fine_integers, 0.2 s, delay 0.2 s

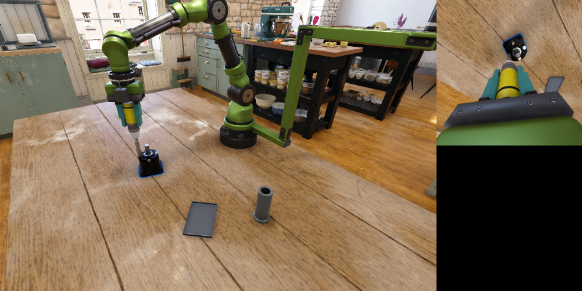R 432 -36 196, 0 1 -100, -83 55 0, 34. Camera 601 621 494, -53 -67 -52, -79 61 1
43173,-3641,19599,-14862,27606,112,3426

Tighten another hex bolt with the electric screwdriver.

43206,-3724,19007,-14791,27613,-4,28
